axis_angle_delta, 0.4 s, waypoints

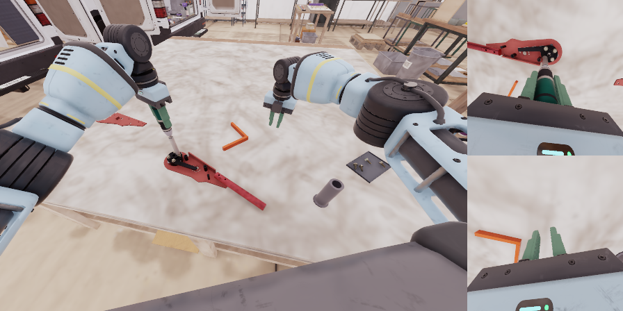R 696 -275 94, 0 0 -100, -62 -79 0, 22. L 651 136 189, -4 -4 -100, 74 67 -6, 30. Base. Head -10 49. Camera 207 -14 497, 64 -11 -76, -17 -98 0

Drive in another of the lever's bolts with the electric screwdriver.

right position: 0.0 0.0 0.0
left position: -0.1 -0.3 -0.9; gripper: 0.0
